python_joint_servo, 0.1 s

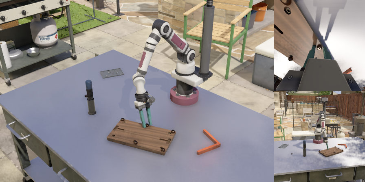R joints 1 38 114 23 34 63, 376 60 41, 4 26 -96, -98 18 1, 27. Camera 1370 1070 1114, -58 -63 -52, -72 69 -3
arm.servo_j([0.009, 0.661, 1.993, 0.405, 0.593, 1.097])
arm.gripper.move(0.027)

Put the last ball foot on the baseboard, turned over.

arm.servo_j([0.010, 0.644, 1.994, 0.387, 0.608, 1.113])
arm.gripper.move(0.033)
